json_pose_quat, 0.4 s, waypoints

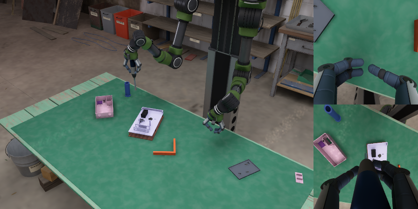R 464 -334 346, -4 6 -100, -43 90 8, 26, tips 0 -21 144, 12 23 146, -12 21 146. L 404 259 133, 0 -1 -100, 34 -94 1, 8, tips 0 13 130, 12 -12 131, -12 -12 131. Base. Camera 1633 964 1231, -61 -57 -55, -68 73 -1
{"right": {"position": [0.464, -0.334, 0.346], "rotation": [0.014, 0.220, -0.975, -0.036], "gripper": 0.026, "thumb": [0.000, -0.021, 0.144], "index": [0.012, 0.023, 0.146], "middle": [-0.012, 0.021, 0.146]}, "left": {"position": [0.404, 0.259, 0.133], "rotation": [0.005, 0.985, 0.172, 0.000], "gripper": 0.008, "thumb": [0.000, 0.013, 0.130], "index": [0.012, -0.012, 0.131], "middle": [-0.012, -0.012, 0.131]}, "base": [0.000, 0.000, 0.000]}

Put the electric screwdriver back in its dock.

{"right": {"position": [0.370, -0.493, 0.352], "rotation": [0.011, 0.194, -0.980, -0.033], "gripper": 0.010, "thumb": [0.000, -0.003, 0.137], "index": [0.012, 0.006, 0.141], "middle": [-0.012, 0.007, 0.142]}, "left": {"index": [0.012, -0.013, 0.131], "middle": [-0.012, -0.011, 0.131]}}
